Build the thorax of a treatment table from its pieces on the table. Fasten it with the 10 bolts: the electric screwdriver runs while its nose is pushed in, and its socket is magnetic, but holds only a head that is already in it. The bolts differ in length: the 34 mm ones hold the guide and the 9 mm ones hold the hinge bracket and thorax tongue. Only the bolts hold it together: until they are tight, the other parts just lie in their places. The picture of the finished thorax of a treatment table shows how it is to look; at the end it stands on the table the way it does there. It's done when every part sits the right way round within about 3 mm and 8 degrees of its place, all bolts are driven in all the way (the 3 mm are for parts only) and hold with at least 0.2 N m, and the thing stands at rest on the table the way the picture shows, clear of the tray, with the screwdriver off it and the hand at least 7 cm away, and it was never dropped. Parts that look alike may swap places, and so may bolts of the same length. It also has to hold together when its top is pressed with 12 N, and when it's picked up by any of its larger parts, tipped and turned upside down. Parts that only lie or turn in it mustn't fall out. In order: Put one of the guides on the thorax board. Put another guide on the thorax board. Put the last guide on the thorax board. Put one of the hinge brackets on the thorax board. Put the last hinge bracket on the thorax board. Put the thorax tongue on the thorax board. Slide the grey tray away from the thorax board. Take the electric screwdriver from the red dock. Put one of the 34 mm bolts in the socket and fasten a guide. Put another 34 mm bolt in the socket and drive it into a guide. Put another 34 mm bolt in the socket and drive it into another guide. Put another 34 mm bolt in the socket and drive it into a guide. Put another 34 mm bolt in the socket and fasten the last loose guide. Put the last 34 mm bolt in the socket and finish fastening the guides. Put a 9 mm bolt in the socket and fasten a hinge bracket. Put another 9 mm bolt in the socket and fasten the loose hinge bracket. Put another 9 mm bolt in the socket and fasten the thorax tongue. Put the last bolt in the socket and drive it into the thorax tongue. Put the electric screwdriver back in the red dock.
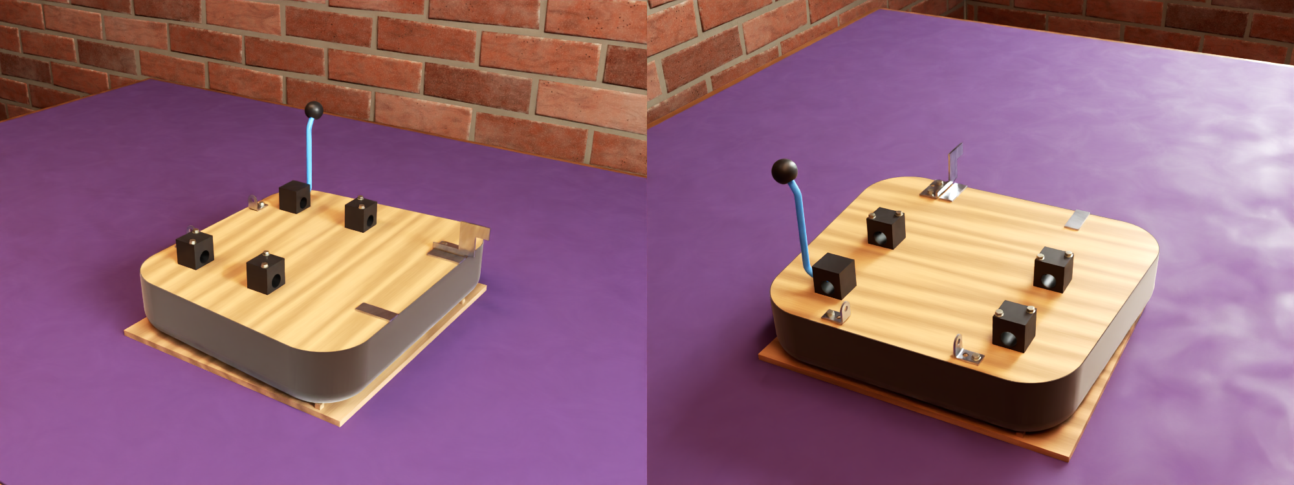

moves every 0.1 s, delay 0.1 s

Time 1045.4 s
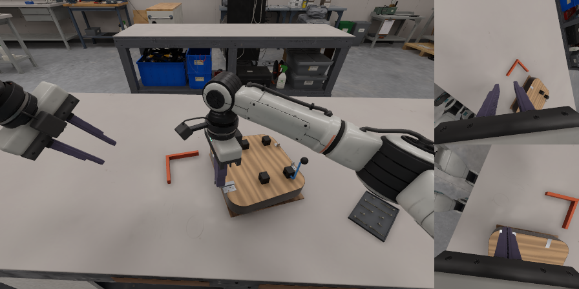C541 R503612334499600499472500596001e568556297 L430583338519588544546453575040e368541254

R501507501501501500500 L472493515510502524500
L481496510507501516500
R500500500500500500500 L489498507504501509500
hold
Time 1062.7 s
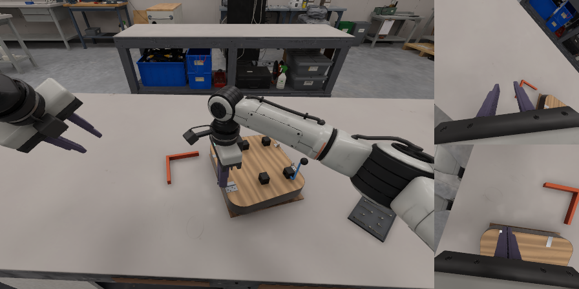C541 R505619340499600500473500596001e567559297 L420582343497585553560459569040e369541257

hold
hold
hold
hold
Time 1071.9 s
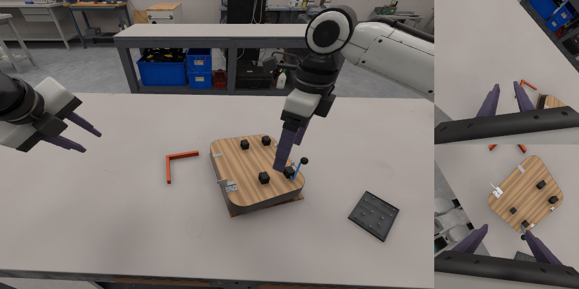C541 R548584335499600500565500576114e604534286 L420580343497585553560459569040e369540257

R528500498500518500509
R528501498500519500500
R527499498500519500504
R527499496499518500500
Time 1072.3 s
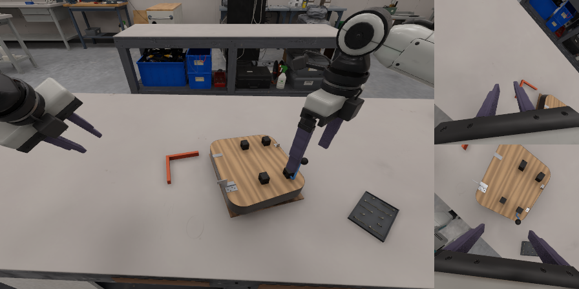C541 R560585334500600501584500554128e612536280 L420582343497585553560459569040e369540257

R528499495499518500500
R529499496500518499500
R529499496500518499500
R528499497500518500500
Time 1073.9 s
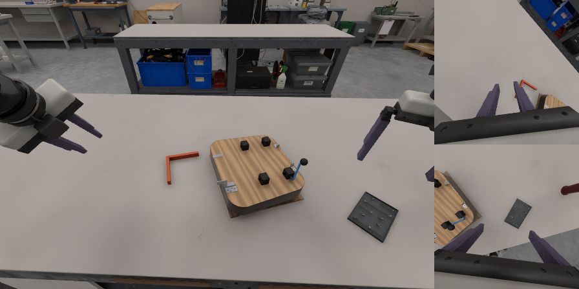C541 R609591328500600500585500448128e630540257 L420582343497585553560459569040e369541257

R518541497500512500500
R518544498500512500500
R517544499500511500500
R515541499500510500500
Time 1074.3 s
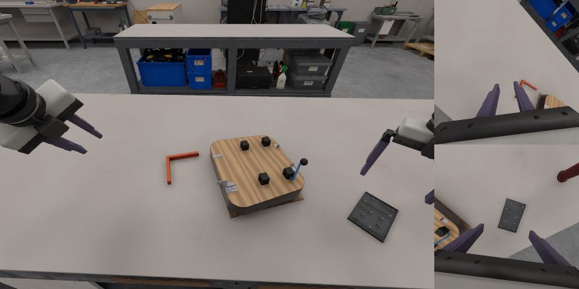C541 R618610326500600500574500433128e632545253 L420582343497585553560459569040e369541257

R512534499501509500500
R508522500501506499500
R504512500
R501505500500501500500
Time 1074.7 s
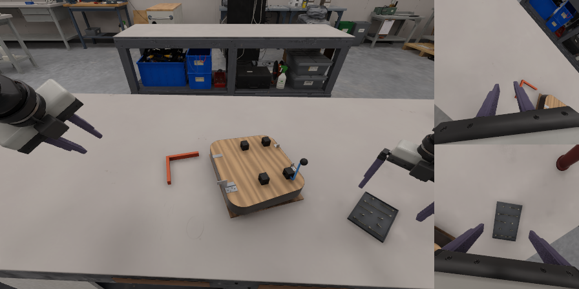C541 R622623326501600500566500425128e632548252 L420582343497585553560459569040e369541257

hold
hold
hold
hold
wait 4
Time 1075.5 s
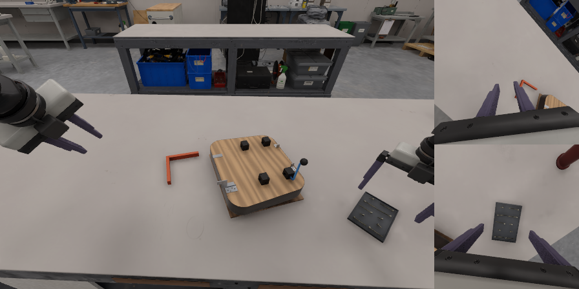C541 R622623326500600500565500424128e632548252 L420582343497585553560459569040e369541257

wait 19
R500502500
R500505500500500500492
R500512500
R501521499500500500482
R501526499e499504502
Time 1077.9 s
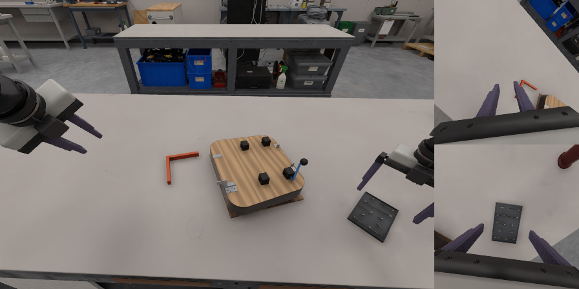C541 R622627326500600500565500424128e631550253 L420582343497585553560459569040e369541257

R501526500
R501522501
R501519500
R500514500
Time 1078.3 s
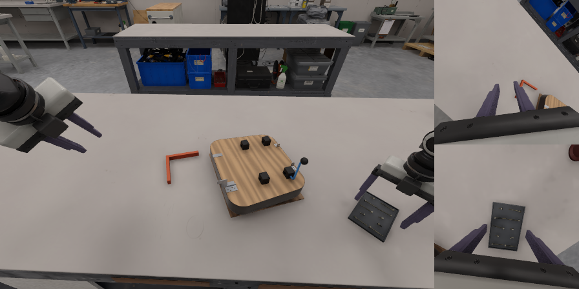C541 R623637326500600500565500424110e630552254 L420581343497585553560459569040e369540257

R501509501
R501505501
R500503500
hold
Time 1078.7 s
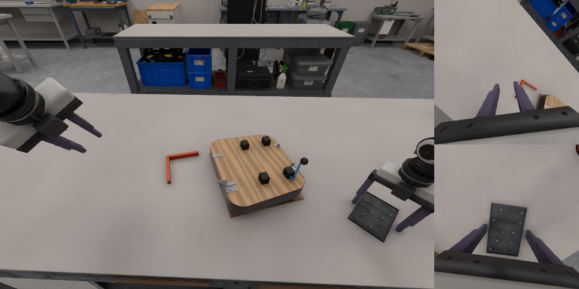C541 R623641326500600500565500424110e630553255 L420581343497585553560459569040e369540257

hold
R500500500500499500470
hold
hold
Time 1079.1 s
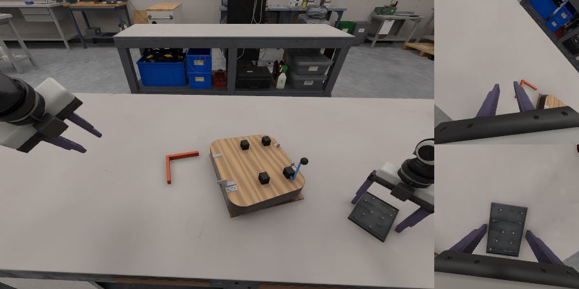C541 R623641326500600500566500425106e630553255 L420582343497585553560459569040e369540257

hold
hold
hold
hold
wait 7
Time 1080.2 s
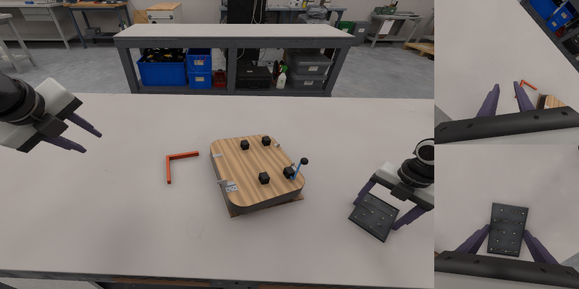C541 R623641327500600500566500425096e630553255 L420582343497585553560459569040e369540257

hold
R501499499
R501498499
R501495499
R501493499500501499500
R501490500500502499500
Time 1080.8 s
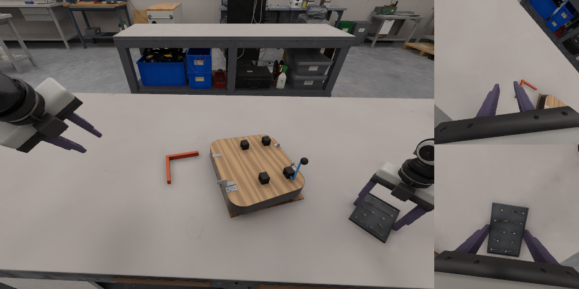C541 R623641326500600500566500425096e630553254 L420581343497585553560459569040e369540256

R503489499501504500500
R506489496501506500500
R509491493500508500500
R511493492500509500500
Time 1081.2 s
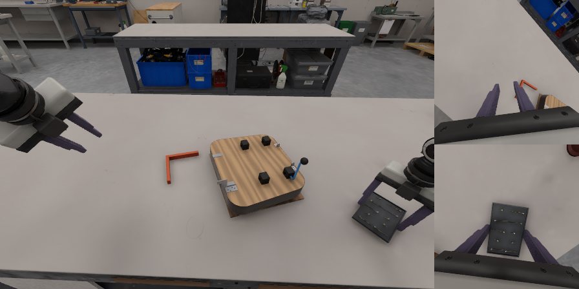C541 R625638324501600501560500420096e632551252 L420581343497585553560459569040e369540257

R513495490500510500500
R512497489500510500500
R512498490500510500500
R511499491500510500500
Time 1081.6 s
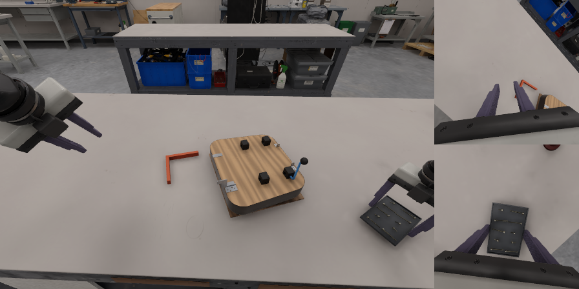C541 R631638320501600500547500412096e633550247 L420581343497585553560459569040e369540257

R510500493500508500500
R506501495500505500500
R504501497500503500500
R502502498500502500500
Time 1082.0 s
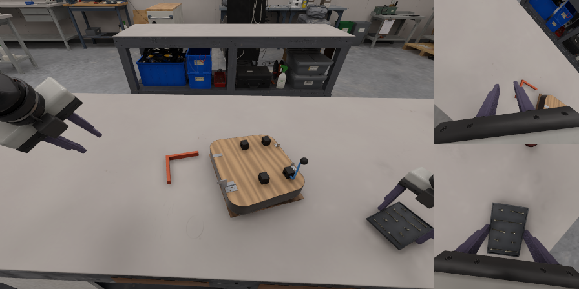C541 R634639317501600500537500407096e634550245 L420581343497585553560459569040e369540256

R501502499
R500501500
R500500500
R500499500
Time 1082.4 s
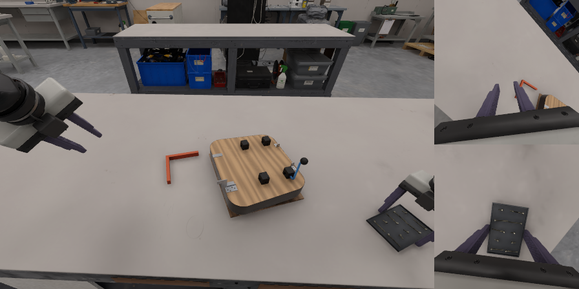C541 R635641317500600500536500407096e634551245 L420581343497585553560459569040e369540256

R500500499
hold
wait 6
R500503499500500500516
hold
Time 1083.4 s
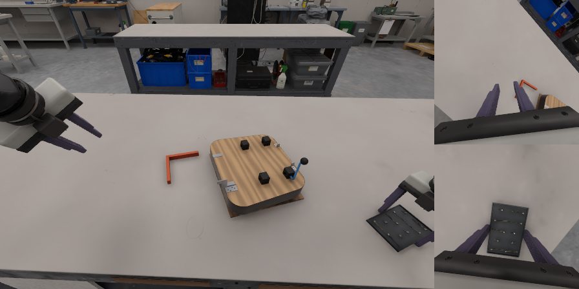C541 R635641317500600500536500407096e634551246 L420582343497585553560459569040e369540257

hold
hold
hold
hold
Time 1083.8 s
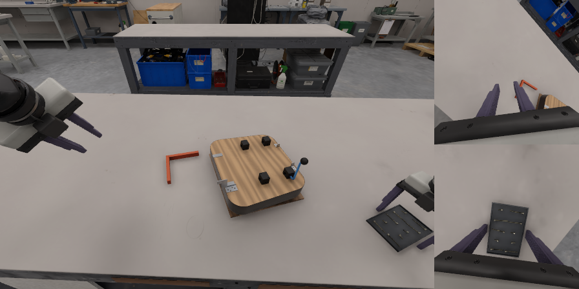C541 R635642317500600500536500407111e634551246 L420582343497585553560459569040e369541257

R500501499
R500499499
R500495499
R500488501
R499481501500500500508
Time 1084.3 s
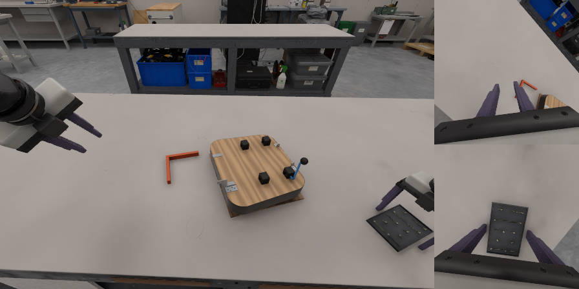C541 R635640317500600500536500407112e634550245 L420582343497585553560459569040e369540257

R499475500
R500472500500500500516
R501472500
R501477500
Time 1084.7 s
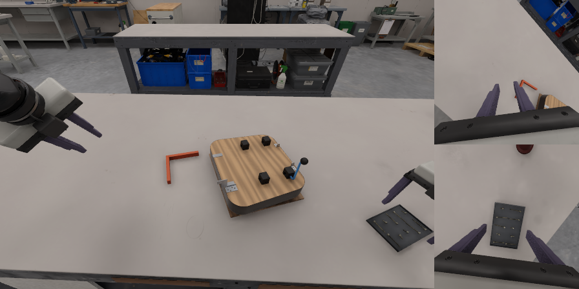C541 R635629317500600501536501407118e635547243 L420581343497585553560459569040e369540257

R500485500
R500493500
hold
hold
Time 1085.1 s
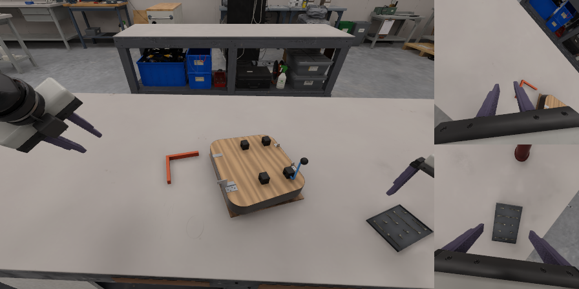C541 R635623317500600500536500407128e636547242 L420582343497585553560459569040e369540257

R500500500
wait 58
R500498500 L500497500
R500495500 L499494500
R499487500 L499486500
R498478500 L500478500
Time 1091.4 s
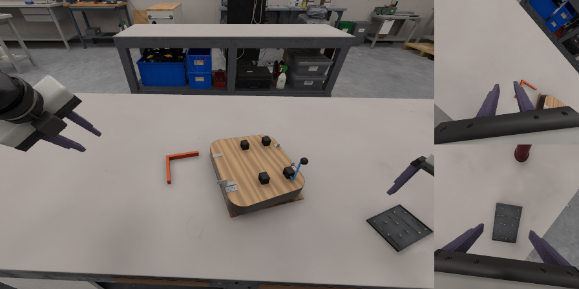C541 R635621317500600501536500407128e636546242 L420579343497585553560459569040e369540257

R499474500 L500473500
R500474500e500492501 L500473500
R501480500 L501480500
R500488500 L500488501
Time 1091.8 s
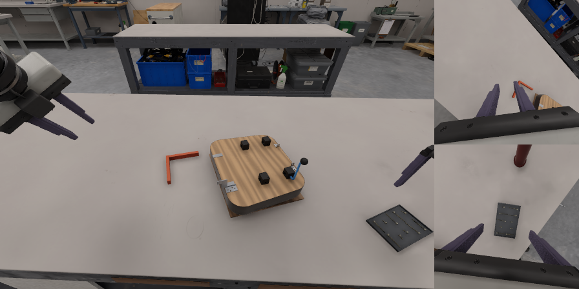C541 R635611317500600501536501407128e636544242 L420569343497584553560459569040e371537259

R500495500 L500496501
hold
hold
hold
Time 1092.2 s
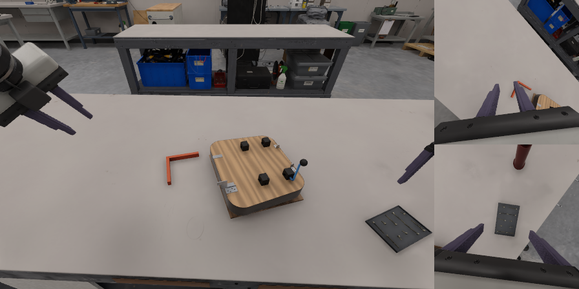C541 R635609317500600500536500407128e636544242 L420567343497585553560459569040e371537260

L500500500
hold
B500500498
R502500497500501500500 L502500501 B500500493
R505500493500502500500 L507500504500501500500 B500500487
R508500489500502500500 L511500506500502500500 B500500480
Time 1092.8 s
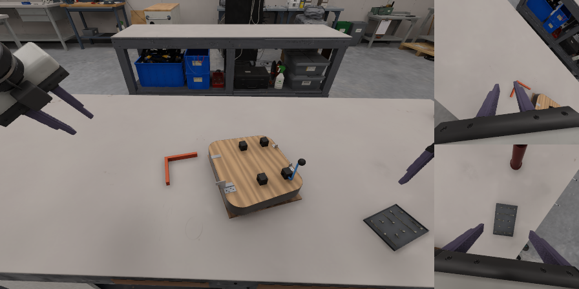C541 R636609316500600500535500406128e636544240 L422567344497585553560459569040e372537261

R510500487500502500500 L513500507500503500500 B500500473
R511500486500503500500 L513500508500503500500 B500500467
R510500486500503500500 L513500507500503500500 B500500461
R509500487499503500500 L513500507500503500500 B500500455
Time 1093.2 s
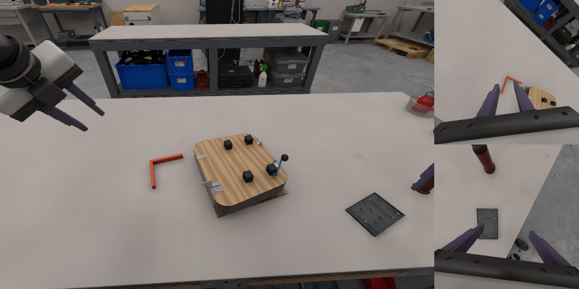C541 R640609310501600501531500405128e637543234 L427568347500585553563459566040e374537266

R509500487499503500500 L513500507500502500500 B500500450
R509501487500502500500 L513500506500502500500 B500500445
R508500488500502500500 L512500505501503500500 B500500440
R507500489500502500500 L511499505501503500500 B500500435
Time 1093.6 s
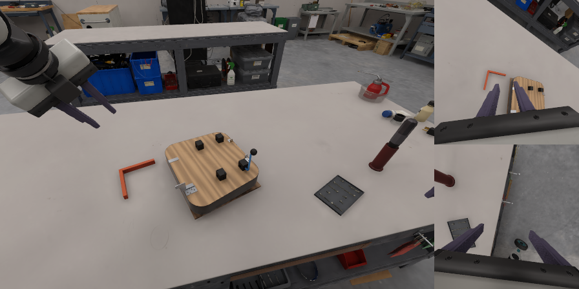C541 R644609304501600500527500404128e638542229 L433568350502585553566459563040e377537270

R507500489500502500500 L510499505500502500500 B500500431
R506500490500502500500 L509500504500502500500 B500500428
R505500491500502500500 L508500503 B500500425
R504500492 L507500503500501500500 B500500423
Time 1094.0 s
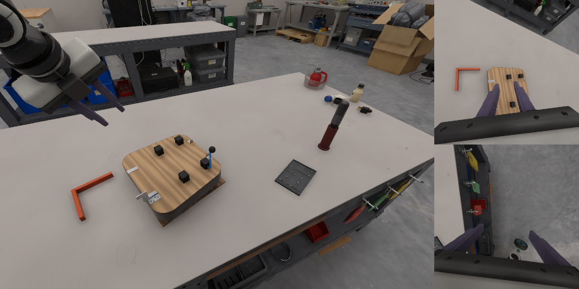C541 R647609300501600500524500403128e638541225 L437568352503585553567459561040e379537273

R504500494500501500500 L506500503500501500500 B500500421
R503500495 L505499502501501500500 B500500419
R503500495500501500500 L505499502501501500500 B500500418
R502500496 L504500501 B500500418
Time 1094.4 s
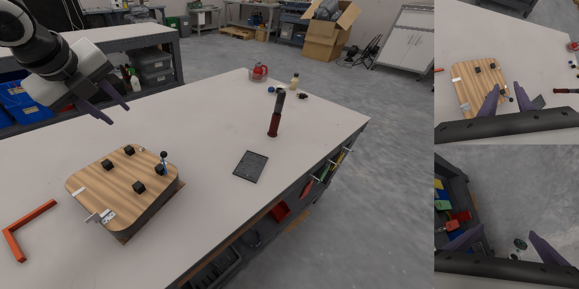C541 R649609297501600500523500403128e639540223 L439567353504585553568459560040e381537275

B500500418
B500500419
B500500420
R499500502 L498500499 B500500422
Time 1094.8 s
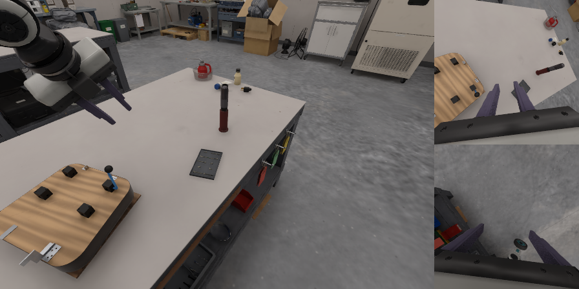C541 R649609297501600500523500403128e638540222 L440568353504585553568459560040e381537275

R498500504 L496499499 B500500424
R497499505 L495499498 B500500427
R497499505500499500500 L495500497500499500500 B500500430
R496500506 L494500497500498500500 B500500434
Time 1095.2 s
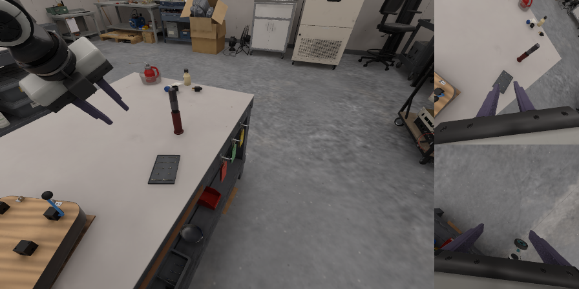C541 R647609299501600500524500403128e638541224 L438567353504585553568459561040e380537274

R495500508500498500500 L492500497500498500500 B500500438
R494500510 L490500496500498500500 B500500443
R494500510499498500500 L490500495500498500500 B500500448
R493500510499497500500 L490500495500498500500 B500500454
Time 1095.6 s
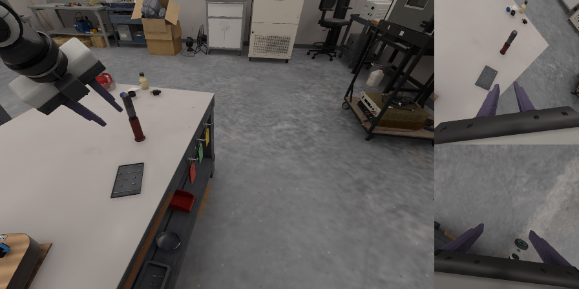C541 R645609303501600500526500403128e638542228 L434567351502585553566459563040e378537271

R493500511 L489501495500498500500 B500500459
R492500513500498500500 L488500494500498500500 B500500465
R492500513500497500500 L487500494500497500500 B500500471
R491500513500497500500 L487500494500497500500e493497489 B500500478
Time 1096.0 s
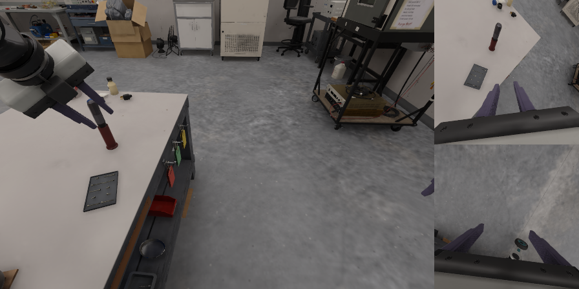C541 R642609308500600500530500405128e638543234 L429567348500585553564459565040e375538268

R490500513500498500500 L487500493500497500500 B500500484
R489500514500497500500 L487500492500497500500 B500500491
R490500514500497500500 L486501492500497500500 B501500497
R491500513500497499500 L487500493500498500500 B506500500
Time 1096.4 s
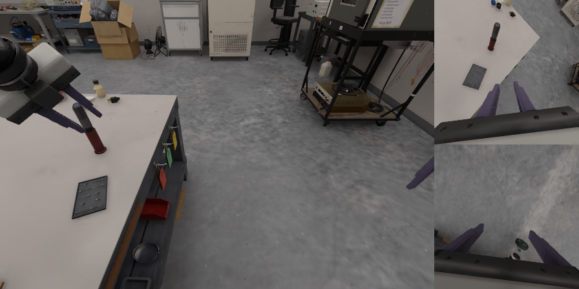C541 R637610314500600500534500406128e636545240 L423568345498584554561459568040e372538262

R493500509 L491500495500499500500 B515500500
R496500506 L496501499 B525500499
R499501503 L499501501499499500500 B534500499
B541500500
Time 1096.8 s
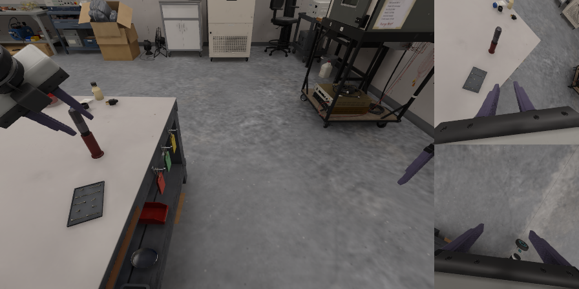C541 R635610317501600500536500407128e636545242 L420568344497584553560459569040e371538260

R499501501 B548500500
R500500501 B555500499
R501501500 B560500499
L501501502 B563500499
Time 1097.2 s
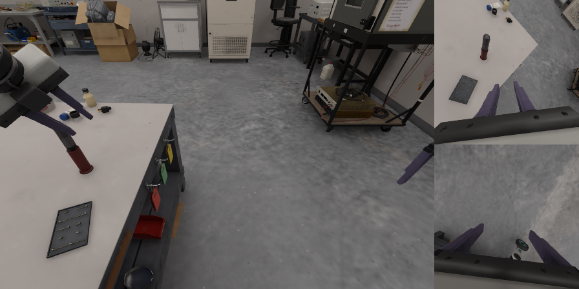C541 R635610317501600500536500407128e636545242 L420568343497585553559459569040e371538260

B565500499
B567500499
B567500499
B565500499
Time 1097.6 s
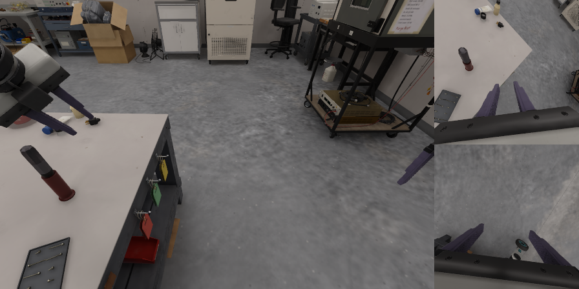C541 R635610317501600500536499407128e636545242 L420568344497585553559459569040e371538260

L500500499 B562500499
B559500499
B554500499
B548500499
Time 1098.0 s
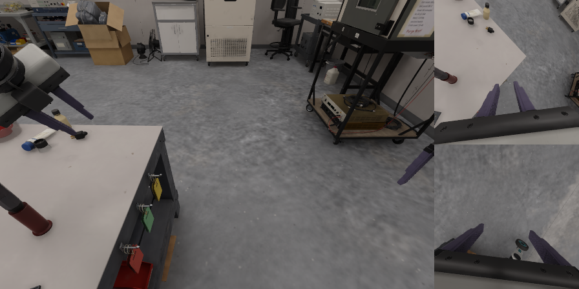C541 R635610317501600500536499407128e636545242 L420568343497585553559459569040e371538260

R499499500 L499499498 B540500500
B532500500
B523500500
B515500500
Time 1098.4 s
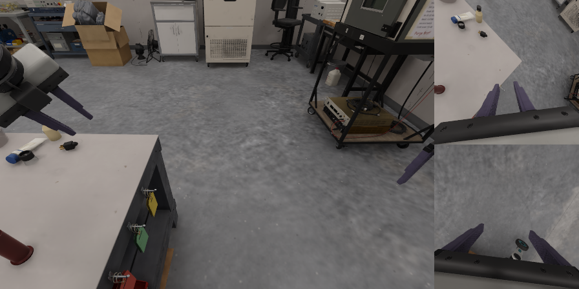C541 R635610317501600500536499407128e636545242 L420568343497585553559459569040e371538260

hold
R500500501501499500500 L499499499 B500500504
R496499505501498500500 L495499496501499500500 B499500513
R490499511500498500500 L488500493500498500500 B500500523
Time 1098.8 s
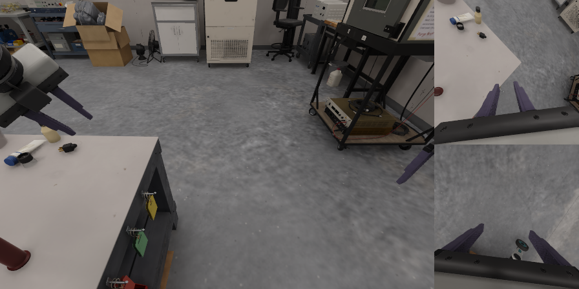C541 R634610318501600501537500407128e635545243 L419568343496584554559459569040e370538260

R486500517500497500500 L483501491500497500500 B501500531
R486500518500496500500 L483501489500496500500 B501500539
R486500516500496500500 L484500488500496500500 B500500547
R485500516500496500500 L484500489500496500500 B500500555
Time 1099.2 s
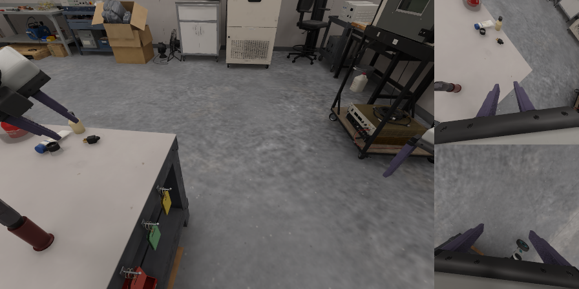C541 R628610325500600500542500409128e633547251 L412568338493584553555459572040e367538252

R485500515500497500500 L485500489500496500500 B500500561
R487500514500497500500e494498514 L487500490499497500500 B500500566
R489500511500497499500 L488500491499498500500 B500500571
R491499509501498499500 L490500493500498500500 B500500575
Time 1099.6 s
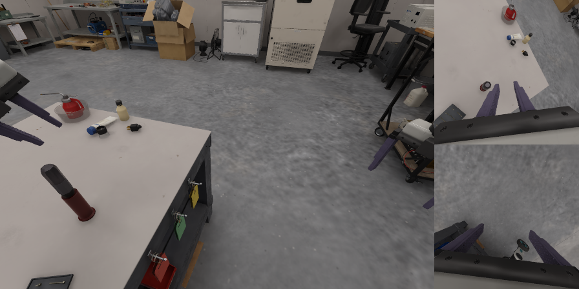C541 R623609331501600500546499411128e630546257 L406567334491585552552459575040e366538246

R492500508501498500500 L492500494500498500500 B500500577
R494500506 L494500495500498500500 B500500578
R496500504500499500500 L496500497 B500500579
R498500503 L498500498 B500500578
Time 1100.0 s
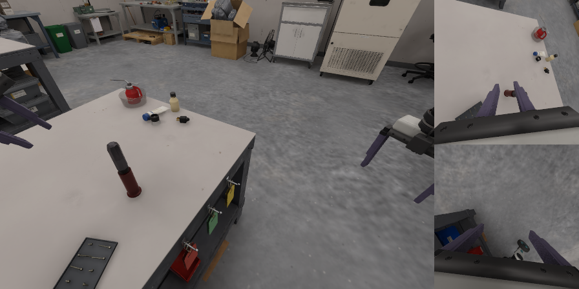C541 R620609334500600500548500412128e628546260 L403567331490584553550459576040e365538243

R500500501 B500500576
R502500498 L502500501 B500500574
R504500496500501500500 L504500503 B500500570
R506500494500502500500 L506500505500501500500 B500500565
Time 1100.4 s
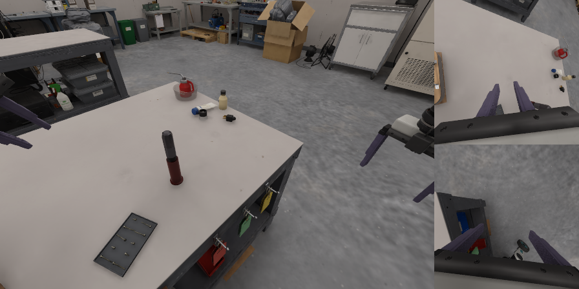C541 R620609334501600500548500412128e629546260 L404567332490584553550459576040e365538244

R508500492 L508500507500502500500 B500500559
R510500490501502500500 L510500508500503500500 B500500552
R511500488501503500500 L511500508500503500500e503496511 B500500545
R512500487500503500500e506498486 L513500509500503500500 B500500537
